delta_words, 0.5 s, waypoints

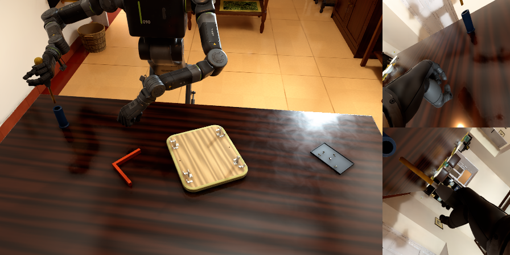R -658 659 991, -72 8 -69, 69 12 -71, 21, tips 15 29 124, 24 65 125, 6 66 125, -10 39 74, -21 37 71. L -276 869 953, -12 99 1, 90 10 42, 5, tips 18 -33 106, 18 -62 108, 6 -44 74, -10 -41 66, -21 -39 60. Base. Camera 943, -1 68 73, 100 1 0

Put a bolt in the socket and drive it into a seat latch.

R right 0 tipaway 0 close 21t504537484i498480493m499481493r500501491l501502489 L right 0 tipnear 1 ccw 1 tipleft 1 close 1t500499500i500501500m500500500r500500500l500500500 B500500500
